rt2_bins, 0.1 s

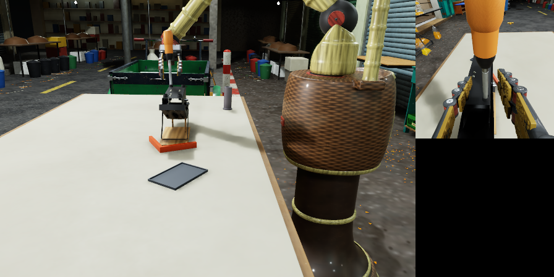R 641 -32 231, -12 91 -39, 99 13 -1, 50. Base. Camera 454 1289 400, 3 -95 -31, -100 -3 1

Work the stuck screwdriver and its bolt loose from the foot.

0 127 128 128 127 130 114 158 128 128 128
